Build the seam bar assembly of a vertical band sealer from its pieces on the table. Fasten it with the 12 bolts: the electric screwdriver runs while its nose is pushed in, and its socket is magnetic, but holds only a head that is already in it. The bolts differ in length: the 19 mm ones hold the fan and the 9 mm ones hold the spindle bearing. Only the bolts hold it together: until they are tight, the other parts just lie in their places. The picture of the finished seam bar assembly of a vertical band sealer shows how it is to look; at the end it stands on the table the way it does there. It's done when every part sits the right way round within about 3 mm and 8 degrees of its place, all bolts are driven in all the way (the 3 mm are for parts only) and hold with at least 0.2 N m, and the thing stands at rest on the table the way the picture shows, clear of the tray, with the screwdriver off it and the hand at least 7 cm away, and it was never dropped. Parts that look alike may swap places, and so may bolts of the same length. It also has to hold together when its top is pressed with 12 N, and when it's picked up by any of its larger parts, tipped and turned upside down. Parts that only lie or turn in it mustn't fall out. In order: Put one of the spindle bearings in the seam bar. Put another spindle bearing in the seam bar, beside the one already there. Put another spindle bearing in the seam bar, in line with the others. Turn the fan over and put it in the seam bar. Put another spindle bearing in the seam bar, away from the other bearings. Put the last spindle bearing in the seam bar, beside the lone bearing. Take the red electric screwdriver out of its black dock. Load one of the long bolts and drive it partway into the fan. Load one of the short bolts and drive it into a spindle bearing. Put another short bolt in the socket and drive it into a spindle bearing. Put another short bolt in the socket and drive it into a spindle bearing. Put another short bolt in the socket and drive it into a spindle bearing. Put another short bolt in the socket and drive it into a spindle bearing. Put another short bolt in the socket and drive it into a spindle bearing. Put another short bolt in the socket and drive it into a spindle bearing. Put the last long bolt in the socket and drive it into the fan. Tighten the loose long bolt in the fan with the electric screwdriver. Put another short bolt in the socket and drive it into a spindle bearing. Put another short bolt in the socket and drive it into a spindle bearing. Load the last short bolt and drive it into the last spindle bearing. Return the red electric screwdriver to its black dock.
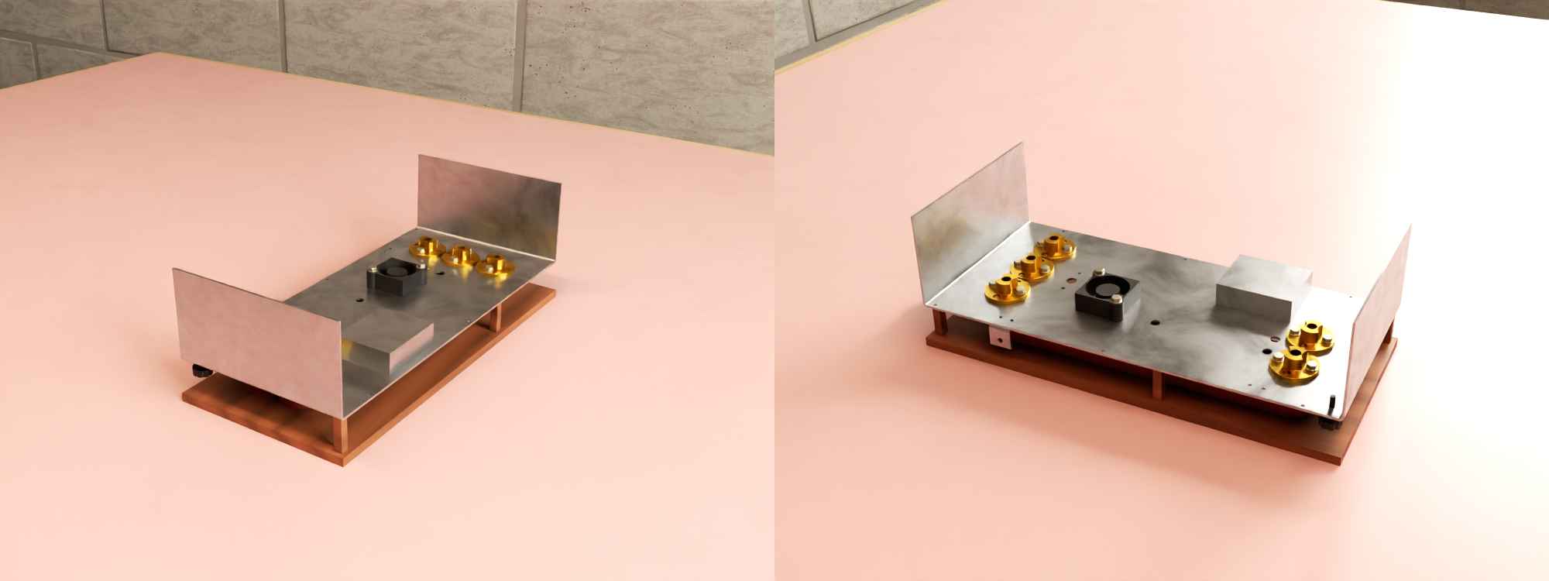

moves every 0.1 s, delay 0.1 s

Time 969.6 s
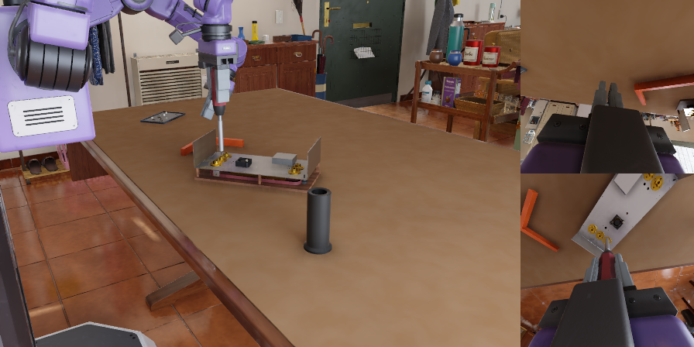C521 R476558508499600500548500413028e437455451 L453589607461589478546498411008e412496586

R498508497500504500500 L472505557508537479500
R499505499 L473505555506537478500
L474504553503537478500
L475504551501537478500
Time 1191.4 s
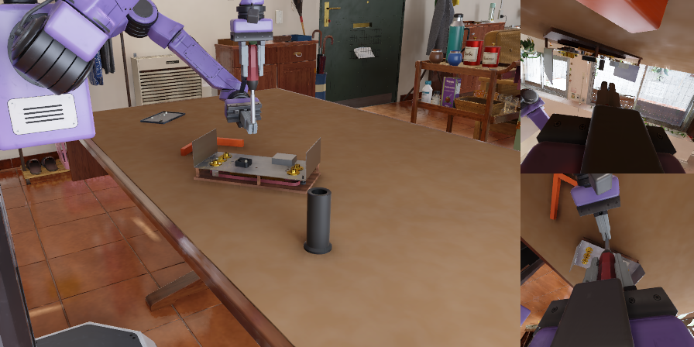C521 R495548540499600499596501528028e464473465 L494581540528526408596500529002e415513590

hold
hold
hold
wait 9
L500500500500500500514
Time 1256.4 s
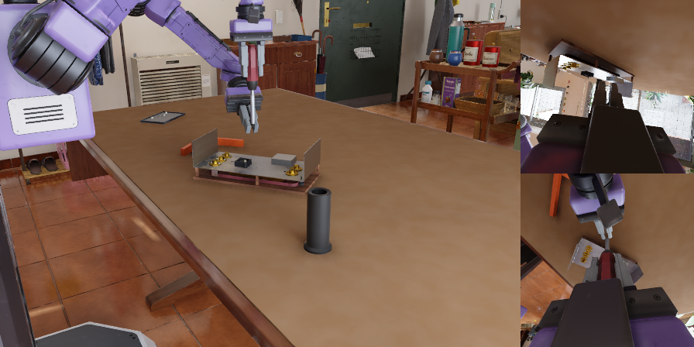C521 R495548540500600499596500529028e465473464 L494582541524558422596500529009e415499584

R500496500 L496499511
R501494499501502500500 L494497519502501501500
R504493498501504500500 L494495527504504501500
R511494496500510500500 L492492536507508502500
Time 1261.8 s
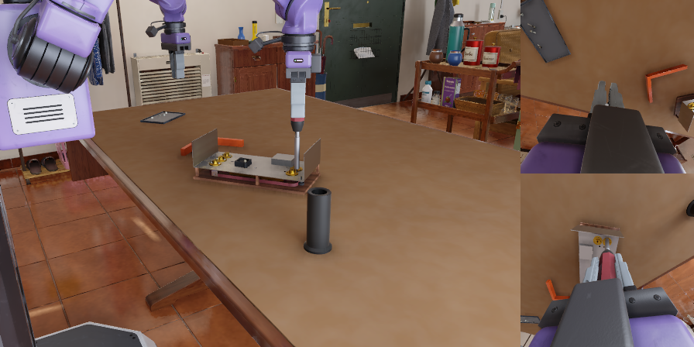C521 R519561489500600500495500400028e459463449 L435559612500600499565499424009e369461583

hold
R500501499
R501501499
hold
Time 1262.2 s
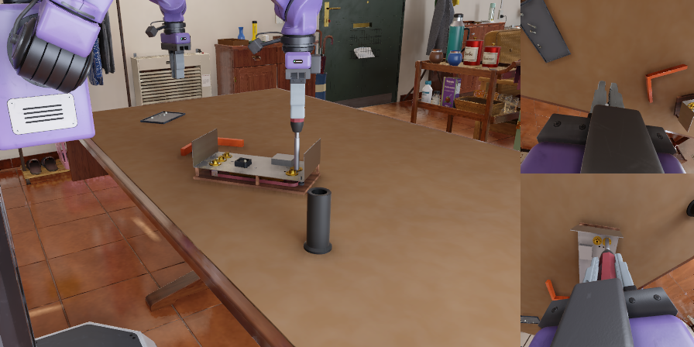C521 R519561489500600501495501400028e459463449 L435559612500600499565499424009e369461583

R501501501
hold
R500500502
R499500501
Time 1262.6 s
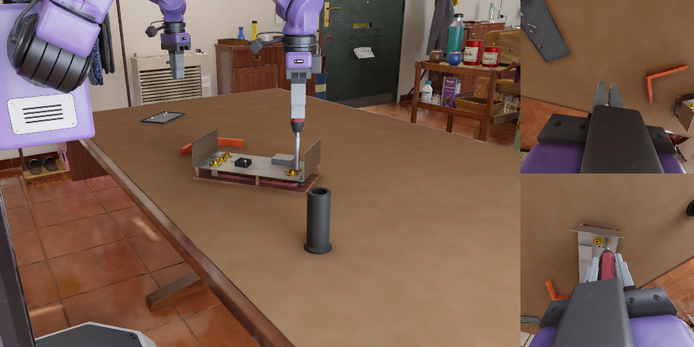C521 R519561489500600500494500400028e459464449 L435559612500600499565499424009e369461583

R498500500
R498500499
R498499498
R500499498
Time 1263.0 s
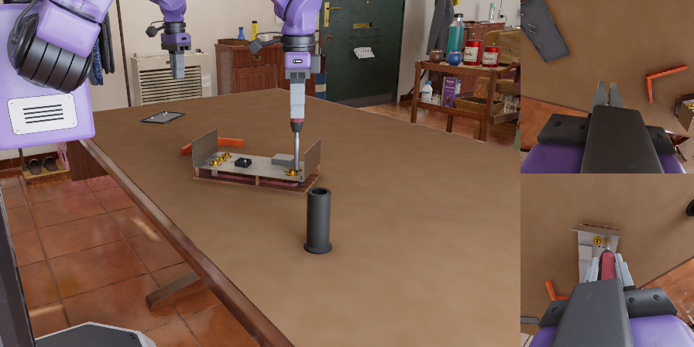C521 R519562489500600500495500400028e458463449 L435559612500600499565499424009e369461583

R501499498
R502499499
R502500500
R501500501
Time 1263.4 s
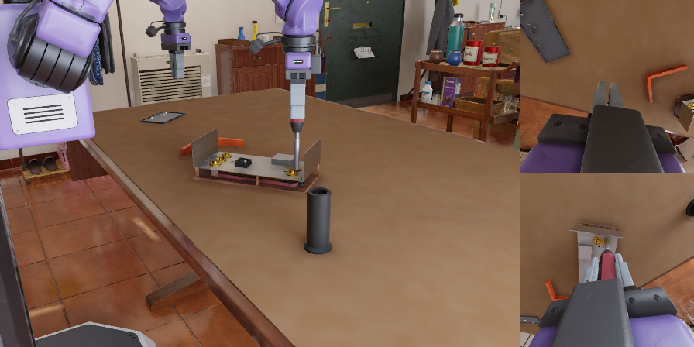C521 R519561489499600501494501400028e459464449 L435559612500600499565499424009e369461583

R500501501
hold
hold
hold
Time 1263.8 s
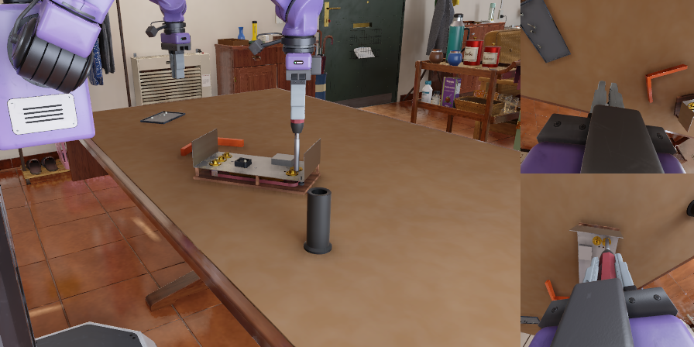C521 R519562489499600500495500400028e459464449 L435559612500600499565499424009e369461583

hold
hold
Re490498518
hold
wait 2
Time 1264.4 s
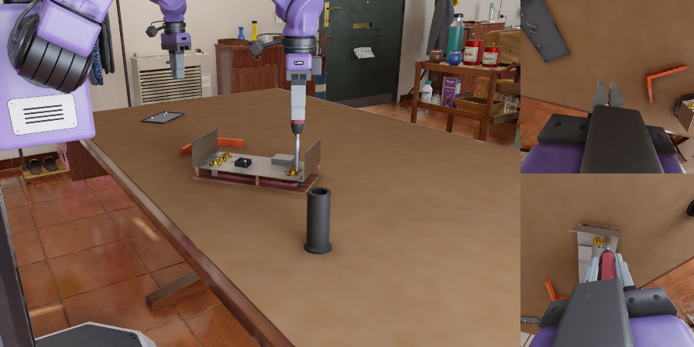C521 R519562489499600500494500400028e457463453 L435559612500600499565499424009e369461582

hold
R500501500
R500505500
R500509500 L500500500
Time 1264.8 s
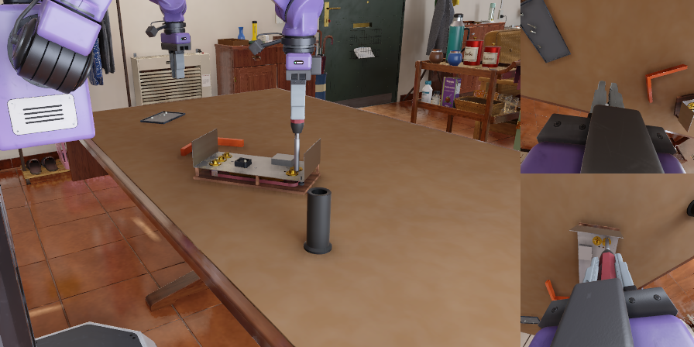C521 R519562489499600500494500400028e457463454 L435559612500600499565499424009e369461582

R500512500
R500512500
R500509500
R501507500
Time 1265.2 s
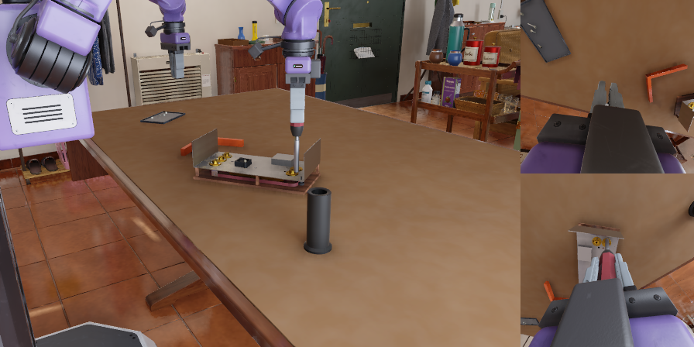C521 R519564489500600500495500400028e458464454 L434559612501600499565499424009e369461583

R501506500
hold
R500507500
hold
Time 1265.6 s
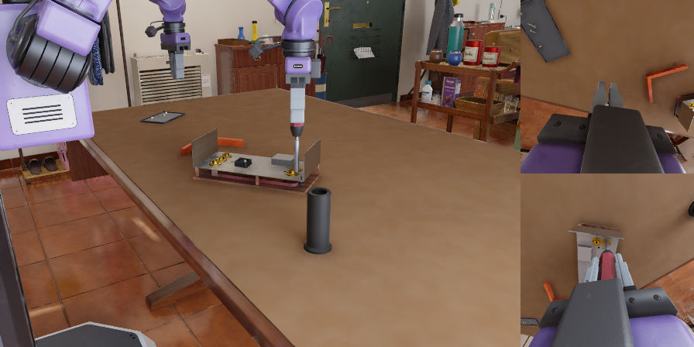C521 R519564489500600500495500400028e457464454 L435559612501600499565499424009e369461582

hold
hold
R501507500
hold
